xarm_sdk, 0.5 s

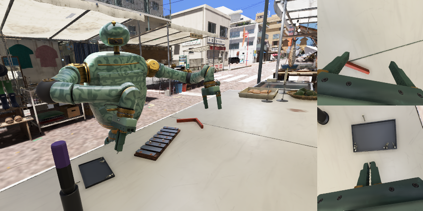R 549 -196 69, 8 -34 -94, -99 -14 -3, 6. L 504 412 103, 21 0 -98, 96 -18 20, 105. Base. Camera 1112 -370 374, -81 53 -25, 56 83 -5
right.set_servo_cartesian([549.4, -196.1, 69.4, -178.0, -20.5, -82.6])
right.set_gripper_position(47)
left.set_servo_cartesian([503.8, 411.7, 103.2, 168.2, -2.1, 79.9])
left.set_gripper_position(808)
base.move(0.0, 0.0, 0.0)

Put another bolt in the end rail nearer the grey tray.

right.set_servo_cartesian([578.5, -135.0, 72.0, -178.1, 11.8, -83.7])
right.set_gripper_position(0)
left.set_servo_cartesian([504.0, 411.6, 103.1, 168.2, -2.2, 79.9])
base.move(0.0, -0.1, 0.0)
